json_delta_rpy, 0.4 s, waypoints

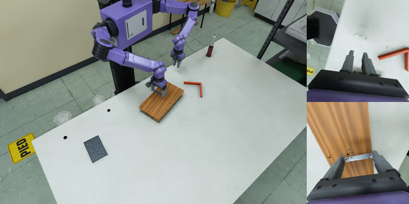R 502 -188 99, 0 0 -100, -100 -8 0, 81. L 430 102 102, 0 0 -100, 100 9 0, 26. Base. Camera 1044 -839 1088, -41 45 -79, 74 67 0

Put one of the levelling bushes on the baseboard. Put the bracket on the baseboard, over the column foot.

{"right": {"position": {"x": 2.0, "y": -0.6, "z": -25.9}, "rotation": {"roll": 0.0, "pitch": 0.0, "yaw": 0.5}, "grip": 0.81}, "left": {"rotation": {"roll": 0.1, "pitch": -0.1, "yaw": 0.0}}}
